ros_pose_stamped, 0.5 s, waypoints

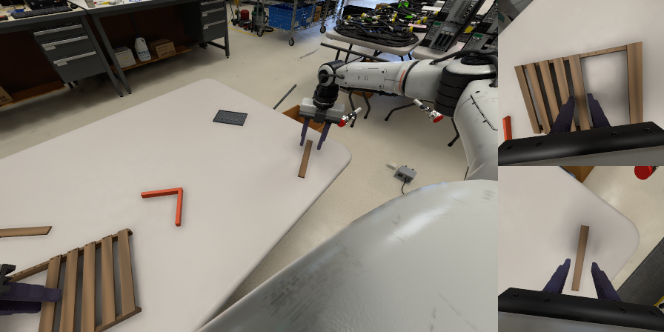R 493 -536 70, 0 0 -100, -78 -62 0, 52. L 443 303 40, -2 -22 -97, 10 97 -22, 33. Base. Head -32 48. Camera 137 -42 572, 57 -35 -74, -53 -85 0
right_pose: {position: {x: 0.4930, y: -0.5363, z: 0.0698}, orientation: {x: -0.901, y: 0.433, z: 0.000, w: 0.002}}
right_gripper: {position: 0.0517}
left_pose: {position: {x: 0.4428, y: 0.3033, z: 0.0405}, orientation: {x: -0.049, y: -0.992, z: 0.113, w: 0.004}}
left_gripper: {position: 0.0327}
base: {forward: 0.0000, left: 0.0000, turn_left: 0.000}
head: {pan: -0.559, tilt: 0.838}

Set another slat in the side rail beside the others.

right_pose: {position: {x: 0.4897, y: -0.5293, z: 0.0201}, orientation: {x: -0.901, y: 0.433, z: 0.001, w: -0.003}}
right_gripper: {position: 0.0477}
left_pose: {position: {x: 0.4437, y: 0.3030, z: 0.0855}, orientation: {x: -0.048, y: -0.992, z: 0.113, w: 0.005}}
